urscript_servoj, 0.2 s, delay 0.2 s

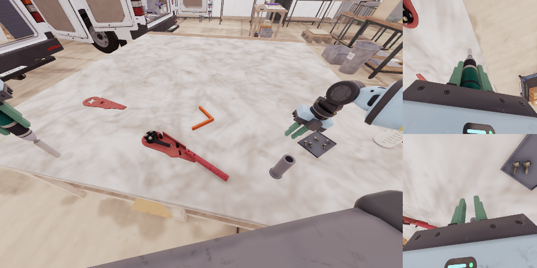R joints 133 75 -115 95 104 -68 -135, 498 -443 81, 10 24 -97, -47 -85 -26, 19. L joints 132 61 -87 85 95 -104 57, 537 431 247, -1 0 -100, -53 85 0, 30. Torso joints 364. Base. Head -10 49. Camera 206 -14 502, 64 -11 -76, -18 -98 0
servoj([2.3201, 1.3071, -1.9993, 1.6665, 1.8203, -1.1884, -2.3634]) # right
rq_move(210) # right
servoj([2.3122, 1.0626, -1.5175, 1.4790, 1.6568, -1.8213, 0.9899]) # left
rq_move(185) # left
set_torso([0.364])
set_base([0.000, 0.000, 0.0000])
set_head([-0.1759, 0.8571])

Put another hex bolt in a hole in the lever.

servoj([2.2846, 1.3187, -1.9660, 1.4059, 1.8456, -1.3837, -2.4771]) # right
servoj([2.3137, 1.0619, -1.5171, 1.4789, 1.6568, -1.8233, 0.9906]) # left
rq_move(255) # left
